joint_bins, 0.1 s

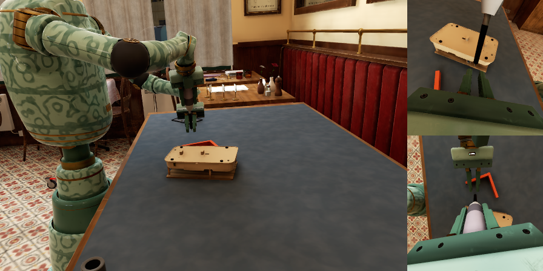R joints 77 31 -80 103 108 -89 -4, 450 -45 228, 1 35 -94, 99 15 6, 33. L joints 38 28 -53 83 113 -65 125, 448 24 103, -3 -84 -54, -100 4 -2, 16. Torso joints 374. Base. Camera 474 -1170 465, 2 95 -31, 100 -4 -6

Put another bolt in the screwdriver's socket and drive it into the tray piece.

131 129 129 124 133 127 132 54 124 135 133 129 136 123 113 36 128 128 128 128
